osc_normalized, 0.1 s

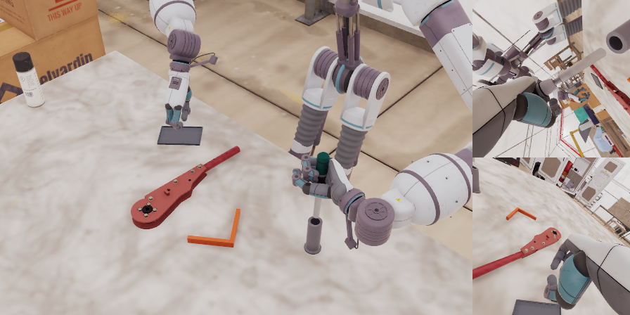R 489 -231 883, 0 0 -100, 91 42 0, 5, tips 24 40 133, 27 76 135, 9 55 93. L 557 275 1049, 45 -89 5, 89 44 -6, 0, tips 47 -77 128, 30 -52 80, 8 -50 80. Base. Camera 1337 900 1970, -52 -54 -66, -70 71 -3

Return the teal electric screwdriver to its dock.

[0.000, 0.000, 0.000, 0.000, 0.000, 0.000, 0.91, 0.000, 0.000, 0.000, 0.000, 0.000, 0.000, 0.000, 0.000, 0.000, -0.002, -0.009, -0.028, 0.008, 0.003, 0.000, 1.00, 0.000, 0.000, 0.000, 0.000, 0.000, 0.000, 0.000, 0.000, 0.000, 0.000, 0.000, 0.000]
